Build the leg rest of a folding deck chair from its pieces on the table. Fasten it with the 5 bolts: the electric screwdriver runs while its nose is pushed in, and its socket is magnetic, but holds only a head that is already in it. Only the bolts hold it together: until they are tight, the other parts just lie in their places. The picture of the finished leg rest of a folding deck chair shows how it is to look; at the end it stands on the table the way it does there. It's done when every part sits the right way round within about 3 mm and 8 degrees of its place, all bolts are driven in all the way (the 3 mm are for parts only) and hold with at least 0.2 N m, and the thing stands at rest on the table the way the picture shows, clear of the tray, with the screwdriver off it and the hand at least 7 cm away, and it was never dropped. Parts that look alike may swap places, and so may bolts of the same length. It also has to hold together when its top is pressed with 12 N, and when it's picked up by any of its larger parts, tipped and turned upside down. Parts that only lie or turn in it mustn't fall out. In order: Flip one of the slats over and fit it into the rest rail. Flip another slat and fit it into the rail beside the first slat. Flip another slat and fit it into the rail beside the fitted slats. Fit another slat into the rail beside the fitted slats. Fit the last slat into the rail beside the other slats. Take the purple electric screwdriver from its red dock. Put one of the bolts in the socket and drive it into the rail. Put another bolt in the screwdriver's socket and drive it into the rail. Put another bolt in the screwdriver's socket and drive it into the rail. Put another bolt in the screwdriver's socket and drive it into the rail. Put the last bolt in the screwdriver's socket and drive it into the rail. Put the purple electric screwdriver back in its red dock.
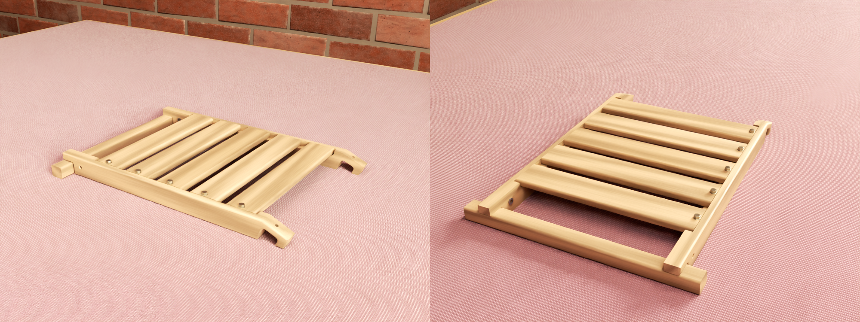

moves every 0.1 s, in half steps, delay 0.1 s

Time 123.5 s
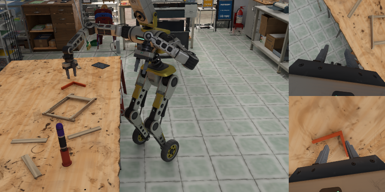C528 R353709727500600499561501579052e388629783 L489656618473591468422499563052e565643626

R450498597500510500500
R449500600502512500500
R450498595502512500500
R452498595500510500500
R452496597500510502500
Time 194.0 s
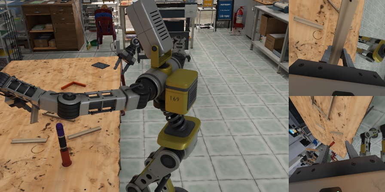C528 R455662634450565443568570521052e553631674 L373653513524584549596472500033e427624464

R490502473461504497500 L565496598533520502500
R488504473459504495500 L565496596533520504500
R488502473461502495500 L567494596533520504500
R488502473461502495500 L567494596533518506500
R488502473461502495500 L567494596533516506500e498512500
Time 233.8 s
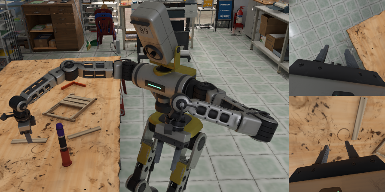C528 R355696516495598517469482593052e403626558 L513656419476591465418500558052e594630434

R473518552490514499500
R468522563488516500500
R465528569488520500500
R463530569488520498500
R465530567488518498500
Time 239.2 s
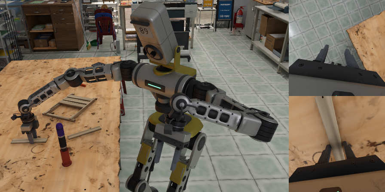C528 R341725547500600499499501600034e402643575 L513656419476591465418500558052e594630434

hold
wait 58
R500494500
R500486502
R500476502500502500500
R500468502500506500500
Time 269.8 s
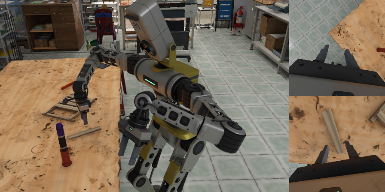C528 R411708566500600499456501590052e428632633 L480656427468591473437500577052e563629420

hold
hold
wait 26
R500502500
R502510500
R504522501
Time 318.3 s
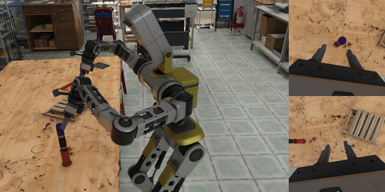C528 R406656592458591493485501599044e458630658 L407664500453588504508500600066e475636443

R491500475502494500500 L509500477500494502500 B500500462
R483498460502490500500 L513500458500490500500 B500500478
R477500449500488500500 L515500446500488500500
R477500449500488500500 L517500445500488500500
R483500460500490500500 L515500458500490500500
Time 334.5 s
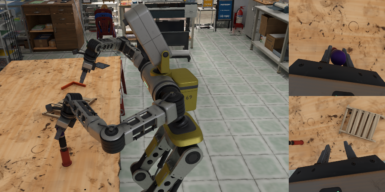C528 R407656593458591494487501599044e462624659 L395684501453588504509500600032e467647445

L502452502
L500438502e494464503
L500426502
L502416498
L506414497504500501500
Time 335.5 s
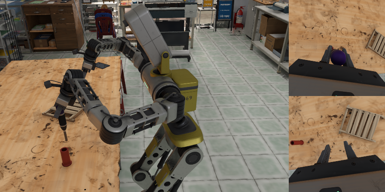C528 R407656593458591494487501599044e462625659 L401653501450585515507487599032e470636441

Re500494500 L559502502539496507500
L553504501535496505500
L540504501527498505500
L528506498518500502500
L514500498510500501500
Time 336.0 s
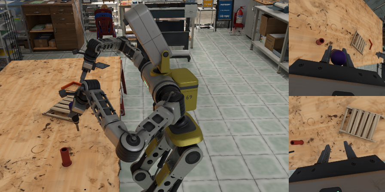C528 R407656593458591494487501599044e462624659 L416653501444572541506455589032e487645426

L506498501504500501500
hold
hold
hold
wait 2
R500500498 L502498498 B500500502
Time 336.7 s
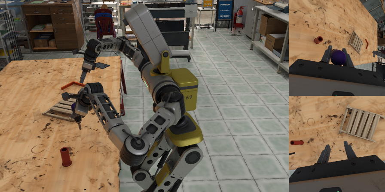C528 R407656593458591494487501599044e462624659 L417653501443570543506452588032e488645426

R497500494500498500500 L503498494502498500500 B500500508
R494500485500496500500 L506498485502496500500 B500500517
R493500475500494500500 L511498476500494500500 B500500526
R492500467500492500500 L514498472500492500500 B500500535
R492500467500492500500 L514498472502492500500 B500500542
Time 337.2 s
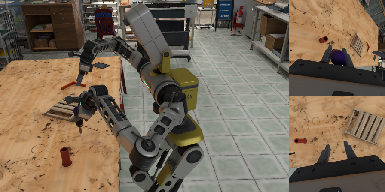C528 R403656582459591490478501598044e454623654 L422653492440571537498452588032e496645423

R492500469500494500500 L515498474502494500500 B500500549
R494500471500494500500 L515498476500494500500 B500500556
R496498470500494500500 L517498478500494500500 B500500563
R498498472500494500500 L517498480500494500500 B500500568
R501500476500494500500 L516498484500494500500 B500500572
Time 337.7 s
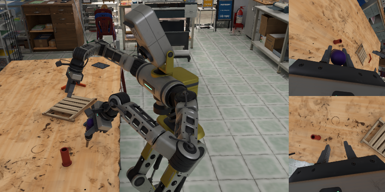C528 R398656547463591480453501588044e431621631 L441653465432570520475452584032e528645417

R501500480500494500500 L515498488500494500500 B500500576
R502500484 L513498490 B500500579
R502500486498496502500 L511498492500496502500 B500500582
R503500490 L509498495 B500500583
R503500494500498500500 L508498497500498500500 B500500583
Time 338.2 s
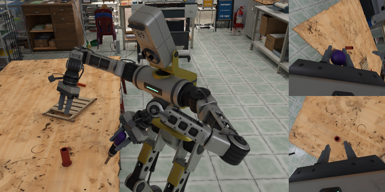C528 R405656505472590468426501567044e409620596 L472653442429570496448452571032e570644424

B500500582
L498498500 B500500580
R499498504 L496498503 B500500577
R495498509500502500500 L492498503500502500500 B500500574
R493500511498504500500 L490498503 B500500571
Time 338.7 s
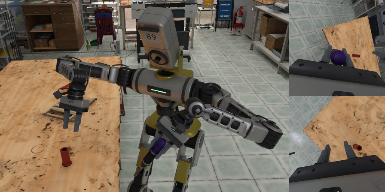C528 R424656468484591461408501540044e399620551 L509653430434571473428452550032e610644447

R491500511 L488498502500504502500 B500500566
R490500513500504500500 L484498502500504502500 B500500559
R486500516500504500500 L478498503500506500500 B500500552
R480500519500506500500 L476498501500506500500 B500500546
R479500521500506500500 L476498501500506500500 B500500539
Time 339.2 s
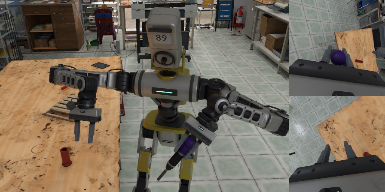C528 R440656451491591458403501523044e399621528 L529653428440570463421452537032e626645465

R479500521500506500500 L474498501500506500500 B500500530
R477500521500508500500 L470498500500506500500 B500500521
R475500522500508500500 L469498498500506502500 B500500513
R475500523500508500500 L470498500500508502500
R477500521500506500500 L472498502500508500500
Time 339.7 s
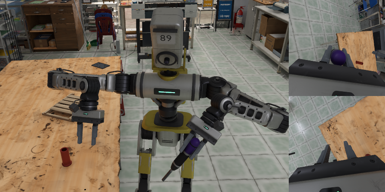C528 R441656450491590458402501522044e399623524 L531653428440570461420451535032e627646468

R482500516500506500500 L476498501500506500500
R489500511 L486498500
hold
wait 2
R498500500 L500498500
hold
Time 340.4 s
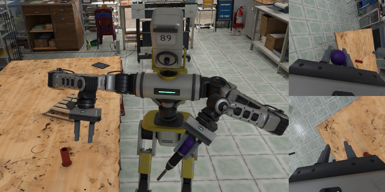C528 R438656453490590459403501525044e397625528 L526653428439570464421452538032e623646465

hold
hold
B499500500
R502500500 L502498500 B495500502
R504500497 L504498501 B489500505
R508498497500498500500 L508496503500498500500 B481500508
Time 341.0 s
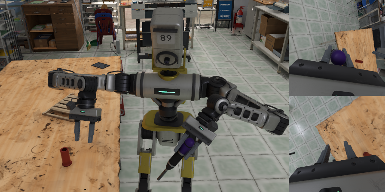C528 R438657454490591459403501525044e398625529 L527654429439571464421452538032e623646466

R507498495 L510496503 B474500511
R509498495500496500500 L512496502500496502500 B467500513
R509500495 L512498502 B461499516
R509500495 L510498503500498500500 B456499518
R507500495498498500500 L508498503500498500500 B451499521
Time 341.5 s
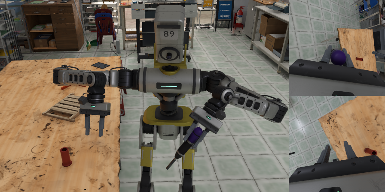C528 R447656465493591458402501518044e401624536 L538653446442570459419451532032e630646486

R507500495 L510498503 B446499523
R510498497500498500500 L510498503498498500500 B441499524
R508498497500498500500 L508496503498498500500 B437499526
R506500497500498500500 L506498503500498500500 B434498527
R506500497500498500500 L506498503 B431498529
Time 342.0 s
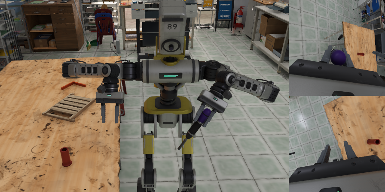C528 R461656488497591458400500507044e407623553 L553653479447570453416452524032e641646527

R504500497 L504498501 B429498529
R504498499 L504498501500498502500 B428498530
R504498499 B428498530
L502498502 B427498530
B428498530
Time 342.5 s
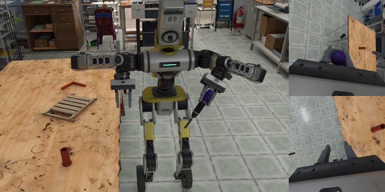C528 R473656519502591458400500495044e412623577 L566653522452570447414451513032e647646579

B429498530
L498498498 B431498529
R496502501 B434498527
R494500501 L496498499 B437498526
R494500501 L494498497500502500500 B441499525
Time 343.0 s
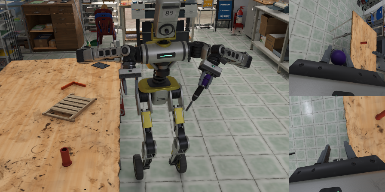C528 R480656554507591458401500484044e413623607 L572653567459570442413451503032e646646639

R496500501 L494498497 B445499523
R494500501500502500500 L496498497 B450499521
R490500501 L494498497500502500500 B455499518
R490500501500502500500 L492498497 B461500516
R490502501500502500500 L491500495500502500500 B468500514
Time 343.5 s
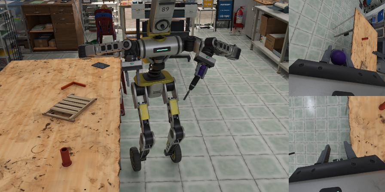C528 R481656575510590459402500478044e412624622 L572653594462570440413452498032e642646667

R490502501500502500500 L491500495 B474500511
R488502502500502500500 L489500493500502502500 B480500508
R488500504500502500500 L489498495500504500500 B487500505
R488500504500504500500 L491500495500504500500
R488502502 L491500493 B499500498
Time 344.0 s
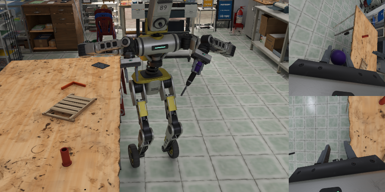C528 R479656586510590458403501477044e409625633 L570653605463570439412452497032e638646682

R486500502500504500500 L487500492500502502500 B500500493
R481498507500504500500 L483496492500504500500 B500500486
R477500507500504500500 L481496492500506500500 B500500479
R475502507502506500500 L479498491500506500500 B500500472
R475500509500506500500 L477498491498506500500 B500500467
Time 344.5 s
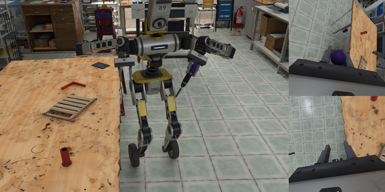C528 R468657588507590458401500485044e403626640 L560653600458571443413452504032e635646673

R477498511500506500500 L477498491498506500500 B499500461
R477500511500506500500 L479498493500506502500 B499500455
R477500511500506500500 L479496495500506502500 B500500449
R479500511500506500500 L479496497500504500500 B500500444
R481500513500504500500 L479498497500504500500 B500500440
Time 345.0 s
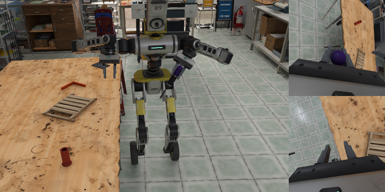C528 R441656603496590458401501510044e389629669 L532653592445570455416452526032e620647645

R484500514500504500500 L482498498500504500500 B500500436
R485500512500504500500 L484498500500504500500 B500500431
R487500512500504500500 L484500500500504500500 B500500427
R488498514500504500500 L484498502500504502500 B500500424
R489498511500504500500 L486498502498504502500 B500500421
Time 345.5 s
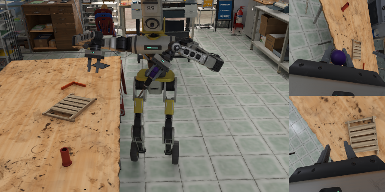C528 R412656630484590460408501539044e383631708 L496653592434571473428452549032e596647618

R493500511 L490498503 B500500419
R495500509500502500500 L492498503500502500500 B500500417
R495500509 L492496503 B500500416
R497500506500502500500 L494498503500502500500 B500500415
R499500504 L496498503 B500500415
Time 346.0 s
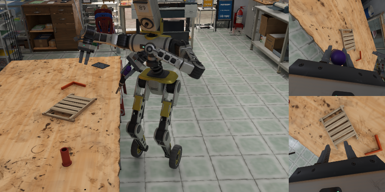C528 R394656664473590467424501565044e387632742 L463653603429570494446452569032e569647600

B500500415
R500500502 B500500416
R500500500 B500500417
R502500498 L504498499 B500500418
R501500496 L506498497 B500500420
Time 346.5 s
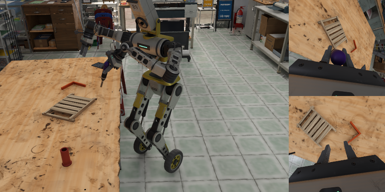C528 R386656709463590478451501587044e409632788 L429653627432571518473452584032e524647588

R501500492 L507498495 B500500423
R499500490502498500500 L507498493502498500500 B500500427
R498500488502496500500 L507498491502496500500 B500500430
R498500488500496500500 L507498489500496502500 B500500434
R498500486 L509498489500496502500 B500500438
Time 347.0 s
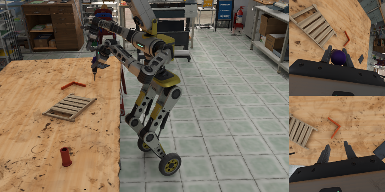C528 R389656738459591488472500596044e428631808 L413653649438570534493451587032e499647588

R498500484500496500500 L508498487500496500500 B500500443
R496500482500496500500 L508498485500496500500 B500500448
R493500481500496500500 L510498483500496500500 B500500453
R493498479500496500500 L510498483502496500500e517494488 B500500459
R493498479500494500500e487488490 L508498481502496500500 B500500465
